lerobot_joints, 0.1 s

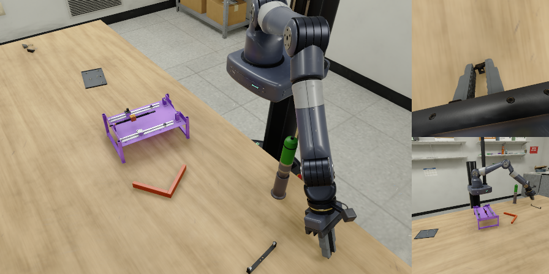R joints -58 82 46 25 25 -60, 400 619 37, 9 49 -87, 98 10 16, 18. Torso joints 590. Base. Camera 935 776 842, -46 -58 -67, -79 61 1
{"j1.pos": -57.9, "j2.pos": 82.1, "j3.pos": 46.4, "j4.pos": 25.2, "j5.pos": 25.3, "j6.pos": -60.5, "grip.pos": 16, "t1.pos": 589.6, "forward.pos": 0.0, "left.pos": 0.0, "turn_left.pos": 0.0}

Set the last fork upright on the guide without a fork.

{"j1.pos": -58.9, "j2.pos": 81.3, "j3.pos": 46.0, "j4.pos": 16.6, "j5.pos": 28.2, "j6.pos": -57.6, "grip.pos": 0, "t1.pos": 589.6, "forward.pos": 0.0, "left.pos": -0.1, "turn_left.pos": 0.0}
